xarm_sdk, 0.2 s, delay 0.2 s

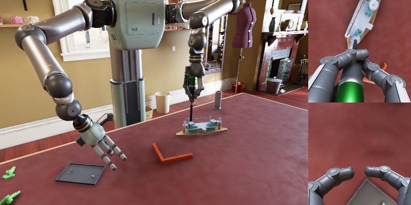R 475 -367 819, 0 50 -87, 100 0 0, 15, tips 0 -18 129, 23 100 132, 0 15 130, -23 103 129. L 485 52 968, 3 -4 -100, 100 0 3, 22, tips 0 10 145, 23 6 140, 0 -30 149, -23 2 142. Base. Camera 1122 -569 1256, -79 50 -35, 54 84 -2
right.set_servo_cartesian([474.9, -366.6, 818.6, -179.9, -30.1, 90.1])
right.set_gripper_position(103)
right.move_thumb(0.0, -17.6, 129.2)
right.move_index(23.0, 99.9, 131.6)
right.move_middle(0.0, 15.4, 130.3)
right.move_ring(-23.0, 102.7, 129.1)
left.set_servo_cartesian([485.3, 51.5, 968.0, 178.0, 2.4, 89.9])
left.set_gripper_position(150)
left.move_thumb(0.0, 9.8, 145.2)
left.move_index(23.0, 5.5, 140.1)
left.move_middle(0.0, -30.1, 148.8)
left.move_ring(-23.0, 1.5, 142.2)
base.move(0.0, 0.0, 0.0)

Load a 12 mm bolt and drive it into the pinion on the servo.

right.set_servo_cartesian([474.7, -366.7, 818.6, -179.9, -30.1, 90.2])
right.move_thumb(0.0, -17.6, 129.3)
right.move_index(23.0, 103.7, 127.8)
right.move_middle(0.0, 15.5, 130.2)
right.move_ring(-23.0, 102.7, 129.3)
left.set_servo_cartesian([490.0, 50.9, 966.4, 178.1, 2.4, 89.9])
left.set_gripper_position(48)
left.move_thumb(0.0, -13.4, 132.8)
left.move_index(23.0, 5.3, 140.1)
left.move_middle(0.0, 8.5, 133.8)
left.move_ring(-23.0, 1.9, 142.4)
base.move(0.1, 0.1, 0.0)
